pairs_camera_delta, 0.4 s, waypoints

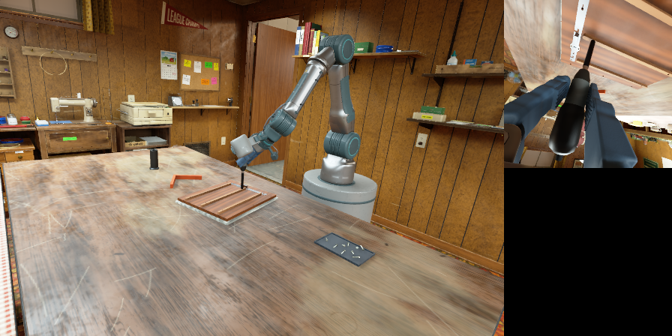R -44 -22 1152, -62 56 55, -53 22 -82, 31. Base. Camera 1213, 7 -96 -28

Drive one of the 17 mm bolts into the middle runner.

position x=+0 y=+2 z=+1 rotation rx=-0.1 ry=+0.0 rz=+0.1 grip=-9
